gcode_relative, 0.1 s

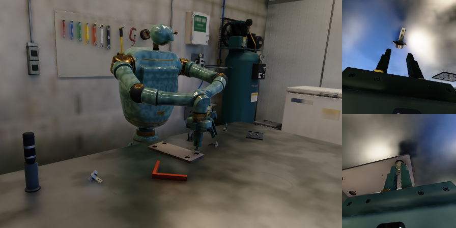R 593 -133 61, -1 2 -100, 99 13 -1, 10. L 550 44 69, 37 18 -91, -44 90 0, 38. Base. Camera 1355 -1001 447, -72 66 -21, 66 75 4

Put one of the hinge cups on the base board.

T1 G91 G1 X-0.6 Y0.8 Z-1.0 A0.0 B0.0 C0.0 S0.3
